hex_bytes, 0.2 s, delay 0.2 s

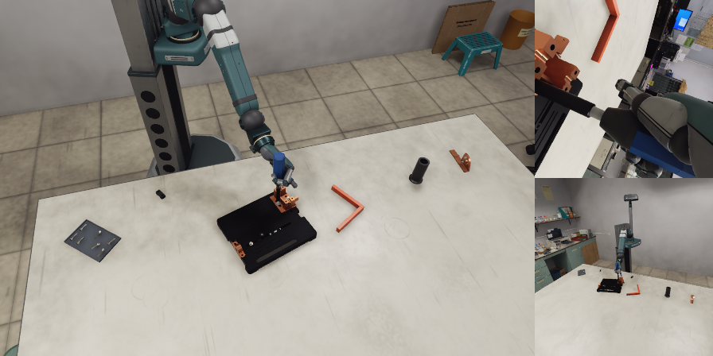R 31 894 701, -18 43 -88, 98 0 -19, 0, tips 66 96 79, 21 35 83, 5 31 73. Base. Camera 1047, 0 76 65, 100 0 0

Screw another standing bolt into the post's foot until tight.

8217FC817800800800FFF800800800800800800800800800800800800
